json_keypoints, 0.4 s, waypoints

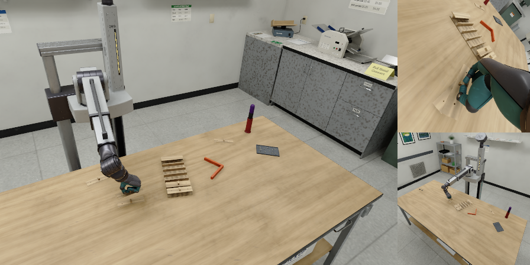R 651 -12 823, 2 -17 -98, -8 98 -17, 0, tips 18 38 104, 19 57 103, 7 33 76, -8 30 68, -17 31 61. Base. Camera 1597 -279 1815, -69 47 -55, 53 85 6
{"arm": {"points": [648.9, 8.6, 941.1, 652.0, -22.0, 824.7, 650.5, -2.4, 821.2], "thumb": [18.2, 37.5, 103.8], "index": [19.5, 56.5, 103.2], "middle": [6.8, 32.7, 76.1], "ring": [-8.1, 29.6, 68.2], "little": [-16.7, 30.9, 61.2]}, "base": [0.0, 0.0, 0.000]}

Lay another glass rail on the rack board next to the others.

{"arm": {"points": [645.7, 99.4, 941.3, 646.3, 70.6, 824.3, 648.0, 90.2, 821.2], "thumb": [17.7, 39.3, 102.1], "index": [19.5, 54.5, 101.7], "middle": [6.8, 32.7, 75.9], "ring": [-8.4, 29.8, 67.4], "little": [-16.2, 31.0, 61.9]}, "base": [0.0, -0.1, 0.000]}
